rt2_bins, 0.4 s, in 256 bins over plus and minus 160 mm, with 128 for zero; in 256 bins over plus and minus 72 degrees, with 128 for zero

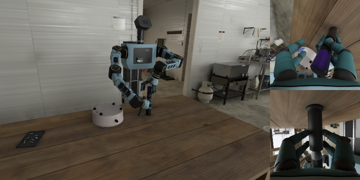R 451 -126 840, -49 76 -43, -85 -52 4, 29, tips 18 -20 130, 19 24 130, -19 26 131, -19 -20 131. L 419 -131 939, -29 -32 -90, 80 44 -41, 50, tips 21 32 131, 19 -34 131, -19 -34 131, -19 40 131. Base. Camera 1413 -734 1320, -85 43 -30, 45 89 2

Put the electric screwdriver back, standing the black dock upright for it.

0 131 128 132 129 127 128 224 128 128 128 128 128 128 128 128 128 128 128 128 128 128 127 128 128 128 136 128 128 128 128 128 128 128 128 128 128 128 128 128 128 128
